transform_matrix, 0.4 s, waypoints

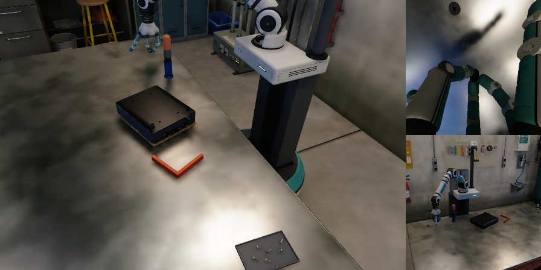R 465 -475 63, 0 -1 -100, -9 100 -1, 12, tips 0 -12 146, 102 -33 139, 9 13 146, -8 12 146, -100 -32 140. Base. Camera 875 1030 773, -34 -68 -65, -91 42 2
matrix: -0.996 -0.087 -0.001 0.465 -0.087 0.996 -0.011 -0.475 0.002 -0.010 -1.000 0.063; gripper: 0.012; thumb: 0.000 -0.012 0.146; index: 0.102 -0.033 0.139; middle: 0.009 0.013 0.146; ring: -0.008 0.012 0.146; little: -0.100 -0.032 0.140
base: 0.000 0.000 0.000

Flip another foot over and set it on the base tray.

matrix: -0.975 0.221 0.001 0.471 0.221 0.975 -0.005 -0.455 -0.002 -0.005 -1.000 0.154; gripper: 0.000; thumb: 0.000 -0.010 0.145; index: 0.104 -0.034 0.137; middle: 0.007 0.010 0.145; ring: -0.007 0.010 0.145; little: -0.104 -0.034 0.136
